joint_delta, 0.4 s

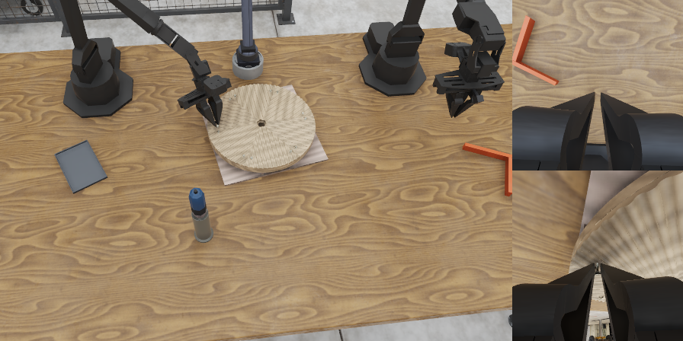R joints 71 6 125 -45 32 75, 261 -117 816, 49 26 -83, -51 86 -3, 6. L joints 0 -7 103 0 78 0, 400 469 957, 10 0 -100, -1 -100 -1, 6. Camera 1031 -111 1744, -54 8 -84, 11 99 2

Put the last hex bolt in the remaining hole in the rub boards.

R500500502499498502515 L500500500500500500501
